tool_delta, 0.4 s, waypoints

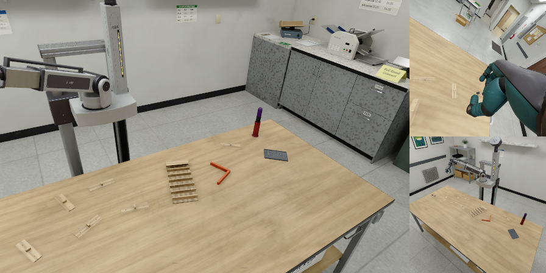R -735 599 850, 11 99 -2, 40 -6 -91, 19, tips 17 21 105, 17 75 106, 6 36 87, -9 32 78, -19 32 71. Base. Camera 1815, 4 55 84, 100 -6 0

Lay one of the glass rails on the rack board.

R494539588509503481484t501511499i502490500m500500500r500500501l501500500 B500500500
